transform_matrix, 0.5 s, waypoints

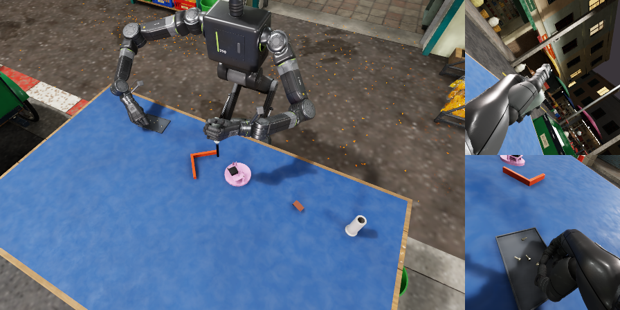R 465 -297 12, -25 23 -94, 66 75 0, 0, tips 18 38 106, 19 51 108, 7 45 63, -11 43 56, -22 42 51. L 564 134 337, -1 -98 22, -99 -1 -12, 0, tips 66 -95 79, 22 -50 89, 5 -46 85, -11 -41 79, -29 -47 75. Base. Camera 1140 546 1065, -52 -27 -81, -45 89 -1
right matrix: -0.703 0.665 -0.253 0.465 0.624 0.747 0.229 -0.297 0.341 0.003 -0.940 0.012; gripper: 0.000; thumb: 0.018 0.038 0.106; index: 0.019 0.051 0.108; middle: 0.007 0.045 0.063; ring: -0.011 0.043 0.056; little: -0.022 0.042 0.051
left matrix: -0.115 -0.993 -0.013 0.564 0.217 -0.013 -0.976 0.134 0.969 -0.115 0.217 0.337; gripper: 0.000; thumb: 0.066 -0.095 0.079; index: 0.022 -0.050 0.089; middle: 0.005 -0.046 0.085; ring: -0.011 -0.041 0.079; little: -0.029 -0.047 0.075
base: 0.000 0.000 0.000

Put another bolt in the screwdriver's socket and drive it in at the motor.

right matrix: -0.711 0.560 -0.426 0.448 0.452 0.827 0.333 -0.254 0.539 0.044 -0.841 0.056; thumb: 0.019 0.044 0.103; index: 0.020 0.045 0.105; middle: 0.007 0.045 0.062; ring: -0.011 0.044 0.056
left matrix: -0.376 -0.841 -0.390 0.415 0.231 0.323 -0.918 0.015 0.898 -0.435 0.073 0.304; thumb: 0.065 -0.095 0.081; index: 0.022 -0.049 0.084; middle: 0.005 -0.046 0.079; ring: -0.011 -0.042 0.075; little: -0.029 -0.047 0.073
